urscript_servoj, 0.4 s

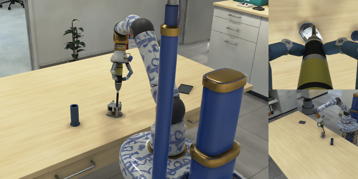R joints 5 36 -16 77 17 86 -81, 522 -86 183, -23 22 -95, 55 84 6, 29, tips 0 -22 132, 23 11 132, -17 10 132. Torso joints 455. Base. Camera -744 821 884, 70 -56 -43, -61 -79 3
servoj([0.0891, 0.6302, -0.2819, 1.3371, 0.2970, 1.4985, -1.4129])
rq_move(204)
set_thumb([0.000, -0.022, 0.132])
set_index([0.023, 0.011, 0.132])
set_middle([-0.017, 0.010, 0.132])
set_torso([0.455])
set_base([0.000, 0.000, 0.0000])

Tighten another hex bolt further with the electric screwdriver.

servoj([0.1489, 0.7339, -0.2632, 1.1918, 0.3304, 1.6288, -1.4297])
rq_move(230)
set_thumb([0.000, -0.008, 0.123])
set_index([0.001, 0.001, 0.117])
set_middle([0.003, -0.001, 0.116])
set_base([0.000, 0.000, -0.0001])
